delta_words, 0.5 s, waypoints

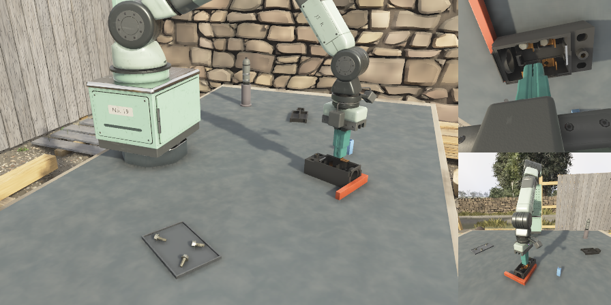R 280 400 922, 0 100 -1, -69 1 72, 0. Camera 476, 0 40 92, 100 1 0

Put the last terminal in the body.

R down 2 away 1 tipaway 1 close 1
